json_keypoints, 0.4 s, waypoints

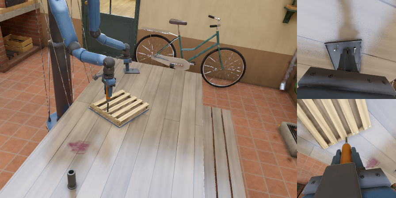R 548 -304 207, 0 0 -100, 88 -48 0, 30. L 301 436 17, 14 5 -99, -36 93 0, 2. Base. Camera 1273 -1474 1065, -30 79 -54, 90 42 12
{"right": {"points": [547.9, -303.5, 326.5, 526.3, -291.5, 206.5, 570.1, -315.6, 206.6]}, "left": {"points": [285.1, 429.4, 135.6, 297.5, 446.0, 16.9, 305.3, 425.8, 16.9]}, "base": [0.0, 0.0, 0.000]}

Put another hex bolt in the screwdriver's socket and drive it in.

{"right": {"points": [547.9, -303.4, 320.8, 539.2, -297.8, 200.8, 557.4, -307.8, 200.8]}, "left": {"points": [286.0, 429.7, 135.3, 297.9, 445.4, 16.5, 305.2, 426.4, 16.5]}, "base": [-0.1, 0.5, 0.000]}
